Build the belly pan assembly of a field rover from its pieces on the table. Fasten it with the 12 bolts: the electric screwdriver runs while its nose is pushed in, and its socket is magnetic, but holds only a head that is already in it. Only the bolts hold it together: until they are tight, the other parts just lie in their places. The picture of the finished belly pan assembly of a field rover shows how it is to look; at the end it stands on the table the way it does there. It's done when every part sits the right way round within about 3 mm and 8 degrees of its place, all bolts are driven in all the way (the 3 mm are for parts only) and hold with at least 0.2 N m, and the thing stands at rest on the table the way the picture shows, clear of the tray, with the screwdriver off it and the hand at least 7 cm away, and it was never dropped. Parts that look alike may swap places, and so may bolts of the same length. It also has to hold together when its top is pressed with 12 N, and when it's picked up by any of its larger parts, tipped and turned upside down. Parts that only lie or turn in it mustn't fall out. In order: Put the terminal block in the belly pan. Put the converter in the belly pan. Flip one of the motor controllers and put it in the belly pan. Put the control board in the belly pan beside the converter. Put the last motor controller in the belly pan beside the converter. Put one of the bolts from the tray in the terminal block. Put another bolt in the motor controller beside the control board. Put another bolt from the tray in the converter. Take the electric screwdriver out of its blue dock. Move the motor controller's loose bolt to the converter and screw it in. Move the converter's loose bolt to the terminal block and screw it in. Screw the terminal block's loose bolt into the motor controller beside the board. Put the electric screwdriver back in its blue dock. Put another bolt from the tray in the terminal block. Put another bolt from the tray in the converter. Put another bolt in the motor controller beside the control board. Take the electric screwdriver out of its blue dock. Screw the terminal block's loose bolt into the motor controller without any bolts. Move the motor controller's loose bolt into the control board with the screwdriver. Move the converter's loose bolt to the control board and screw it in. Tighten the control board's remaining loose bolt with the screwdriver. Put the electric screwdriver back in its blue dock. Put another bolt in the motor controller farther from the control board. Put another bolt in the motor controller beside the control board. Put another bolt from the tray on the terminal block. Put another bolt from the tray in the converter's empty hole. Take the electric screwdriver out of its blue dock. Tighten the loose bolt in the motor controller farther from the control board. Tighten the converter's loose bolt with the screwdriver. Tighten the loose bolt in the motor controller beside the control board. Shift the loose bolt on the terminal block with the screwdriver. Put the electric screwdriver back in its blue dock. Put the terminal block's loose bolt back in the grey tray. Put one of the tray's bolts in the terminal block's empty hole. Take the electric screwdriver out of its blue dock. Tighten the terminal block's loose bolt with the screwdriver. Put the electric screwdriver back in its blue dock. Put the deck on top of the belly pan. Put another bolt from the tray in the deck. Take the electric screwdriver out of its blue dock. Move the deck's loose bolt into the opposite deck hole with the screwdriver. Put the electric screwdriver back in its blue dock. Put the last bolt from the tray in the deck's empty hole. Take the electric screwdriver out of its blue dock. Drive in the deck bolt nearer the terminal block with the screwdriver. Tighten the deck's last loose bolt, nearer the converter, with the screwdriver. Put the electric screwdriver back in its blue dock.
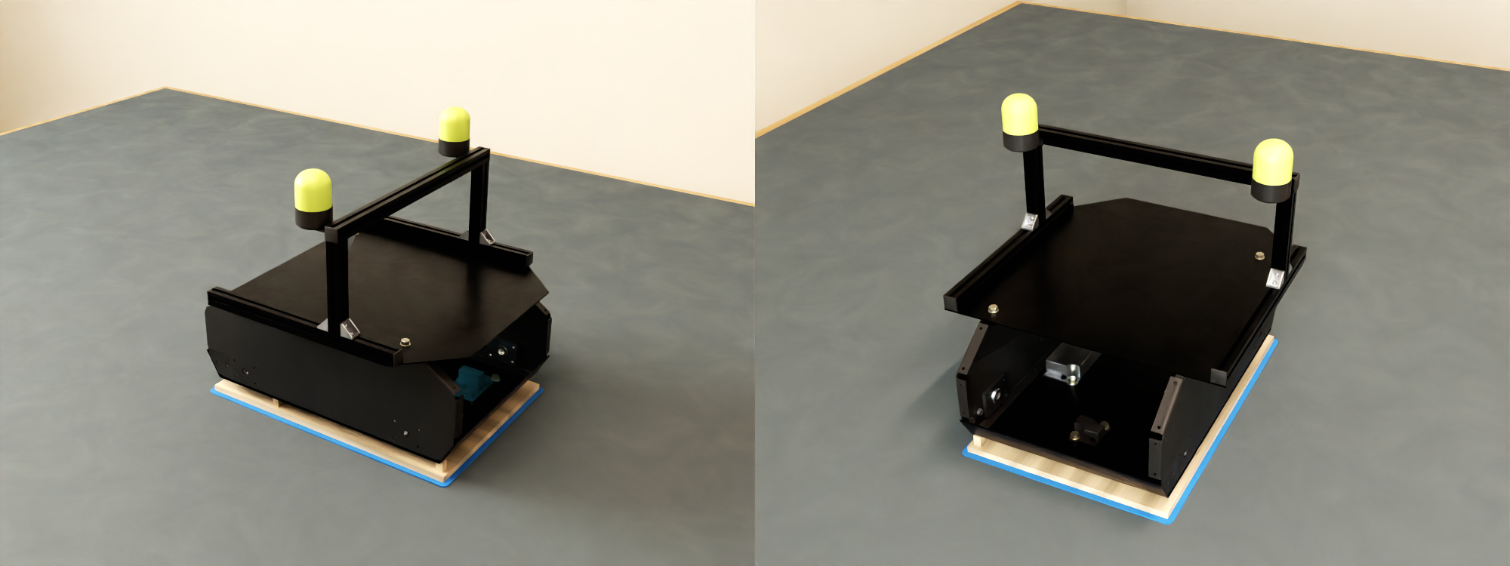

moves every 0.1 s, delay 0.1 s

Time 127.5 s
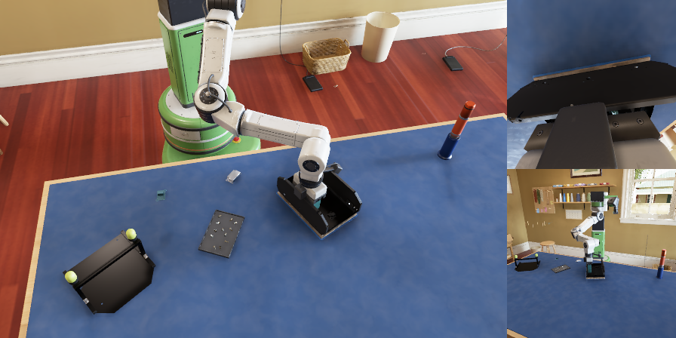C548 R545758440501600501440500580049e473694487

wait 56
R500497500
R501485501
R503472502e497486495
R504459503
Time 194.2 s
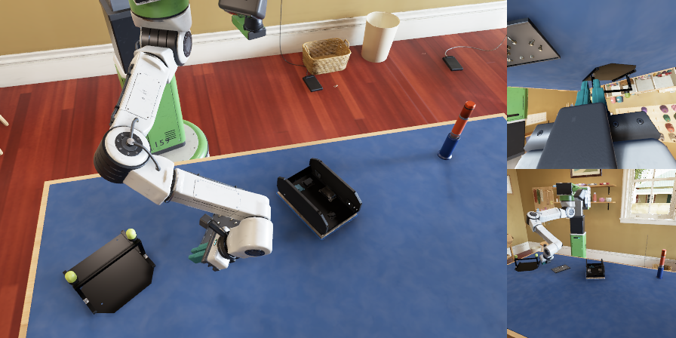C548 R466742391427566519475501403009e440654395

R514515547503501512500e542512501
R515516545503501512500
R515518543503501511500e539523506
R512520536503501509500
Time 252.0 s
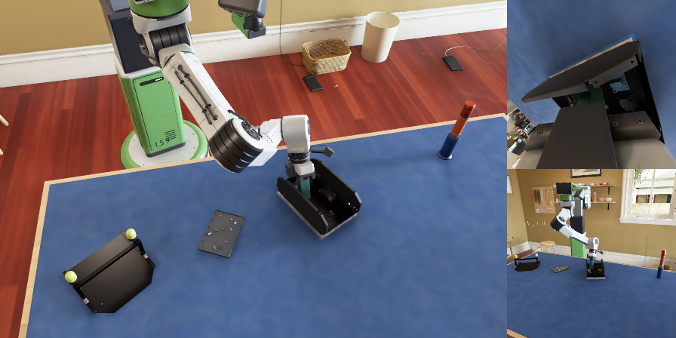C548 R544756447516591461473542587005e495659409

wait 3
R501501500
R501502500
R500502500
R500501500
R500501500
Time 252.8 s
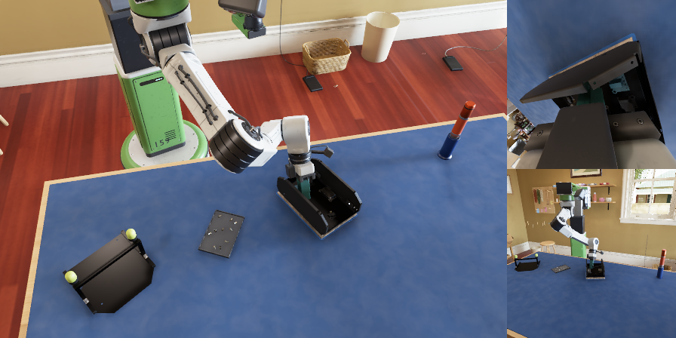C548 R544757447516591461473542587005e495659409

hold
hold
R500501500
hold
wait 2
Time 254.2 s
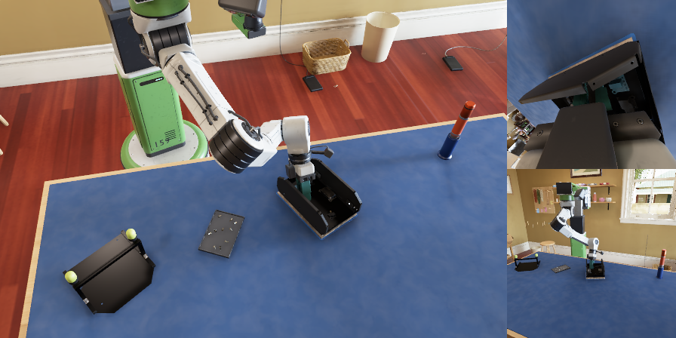C548 R544757447516591461473542587016e495659409

R499499500
R500497500
R500495500
hold
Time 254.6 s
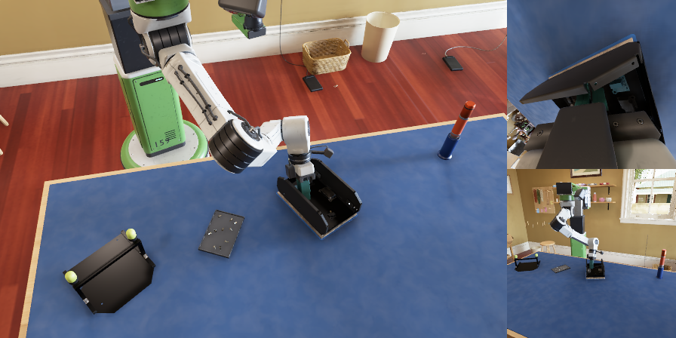C548 R545756447516591461473542587009e494659409

hold
hold
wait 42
R500498501
R502488502
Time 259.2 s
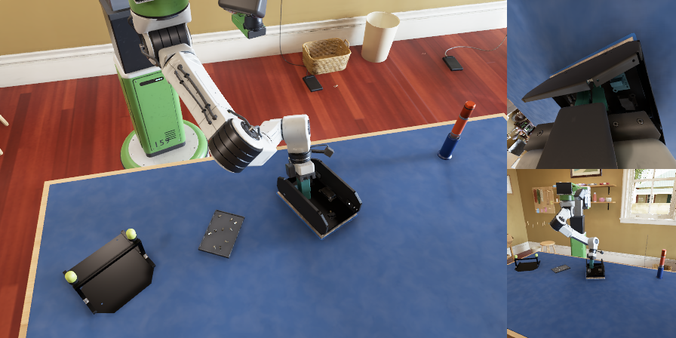C548 R544756447516591461473542587009e494659409

R503474503
R504460503501502499500
R503452502502506497500
R497461499506514494500
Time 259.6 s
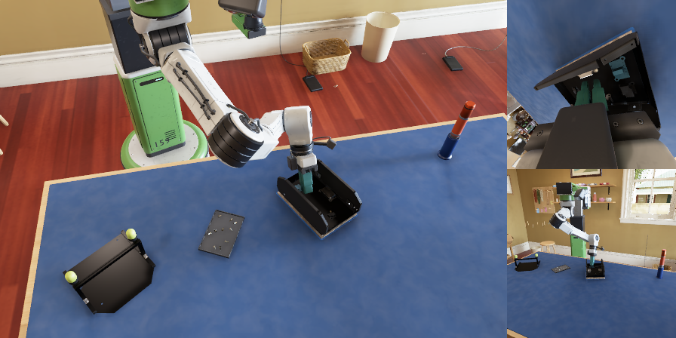C548 R546746448516591462475541588009e494652408

R491476495511522492500
R487488491513527491500
R486495491513528491500
R485500492513528492500
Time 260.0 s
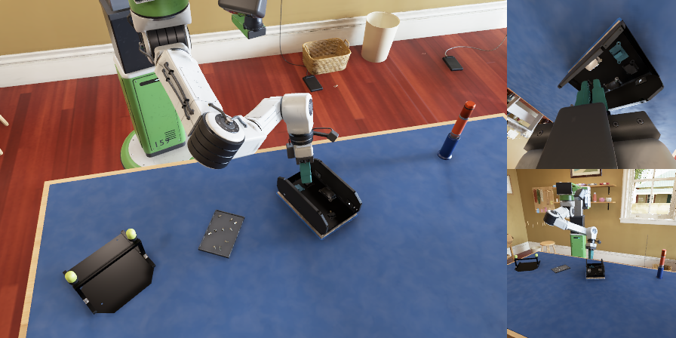C548 R542734446516594471511527596009e478651400

R484502492514528492500
R483503492514529493500
R483503491513529495500
R483504492513528496500
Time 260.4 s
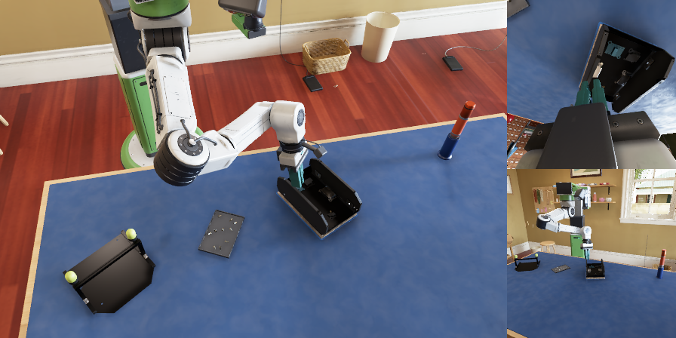C548 R535735442517597484552505585009e460660397

R482504493514528496500
R482504493514529497500
R482504492513529499500
R482504493513529500500
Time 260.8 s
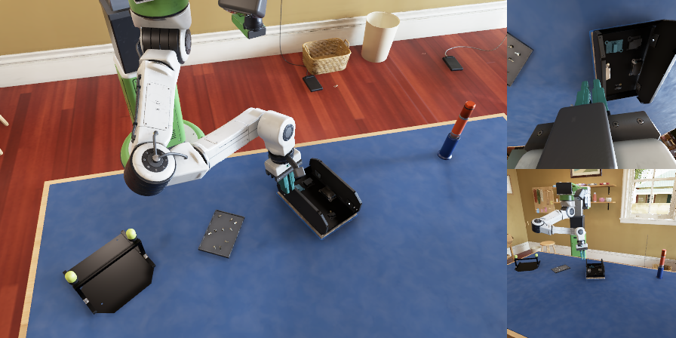C548 R528736439517598495580489560009e446666397

R482504493514529500500
R481504494514529501500
R481504495513528502500
R481504495513528504500
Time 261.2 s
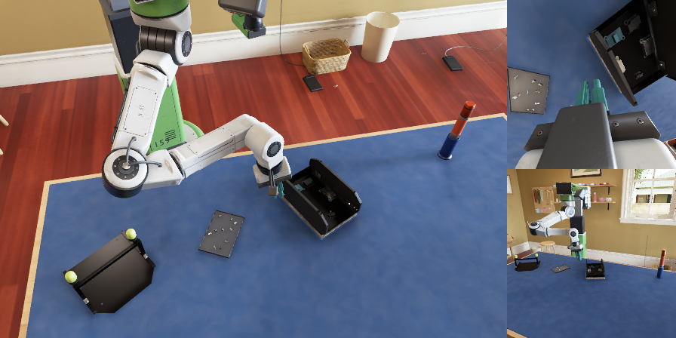C548 R520738436518598508597481517009e430674401

R481504495514529504500e473509512
R481504496514529505500
R481504497514528506500
R482504497514527507500
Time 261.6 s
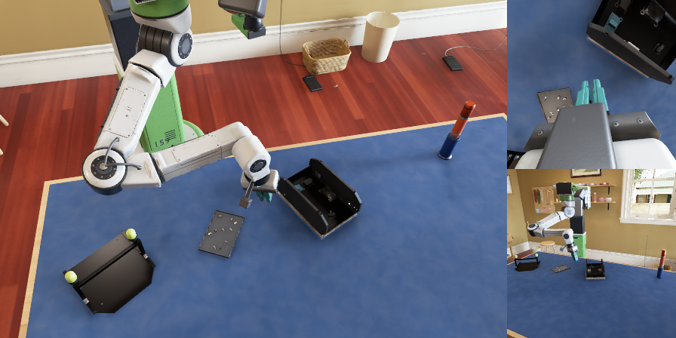C548 R512740434518596520595488472009e417679407

R482503497514527508500
R482503497514527509500
R482503497514527510500
R483503497514527511500
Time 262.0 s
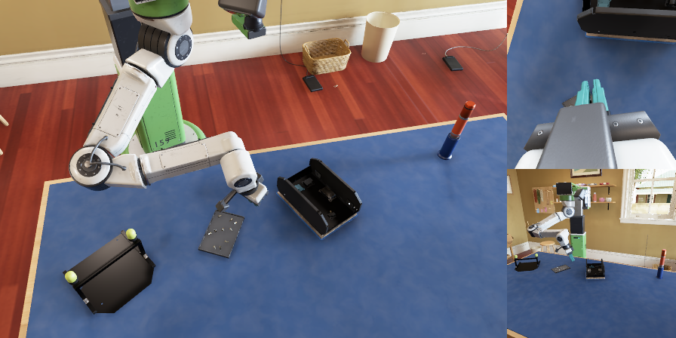C548 R503742433518592534572511432009e406683414

R483503497513527511500
R483502498513526512500
R483502499514525513500
R484502499514525514500
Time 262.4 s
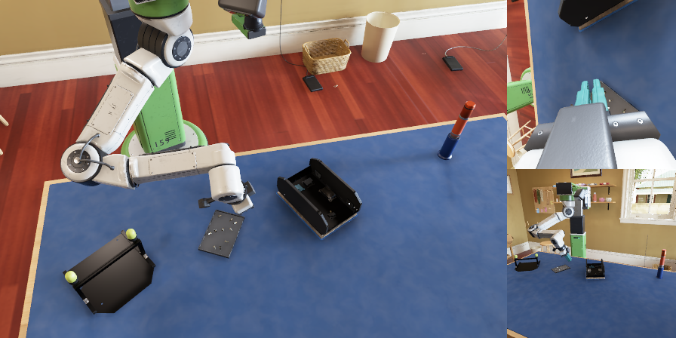C548 R497743432518588544542533415009e401685418

R484501498514525515500
R485499498514524516500
R485499498514523516500
R485500498514523517500
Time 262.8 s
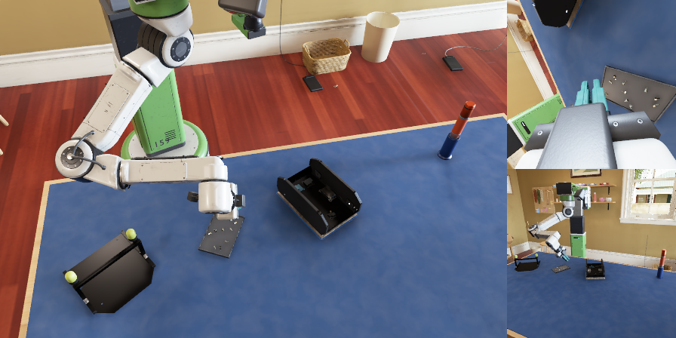C548 R490743431517581556494558419009e397685421

R486500498514523518500e495493500
R486500497514522519500
R486500496514521519500
R487500495514520520500
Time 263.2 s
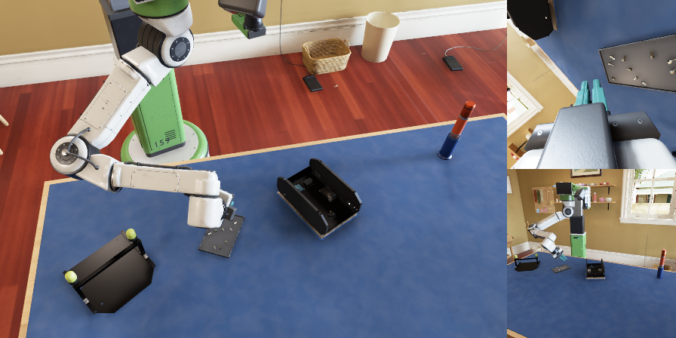C548 R484743430517574565458565437009e395683421

R487499496514520520500
R488500496513519521500
R487500495513519522500
R488501494514518523500
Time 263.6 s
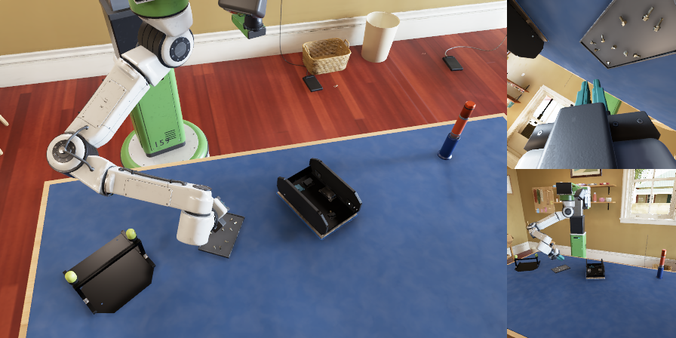C548 R478743428517564575421554472009e394680420

R487501494514517523500
R488502494514516524500e506490491
R489504494513515524500
R492513494512514523500
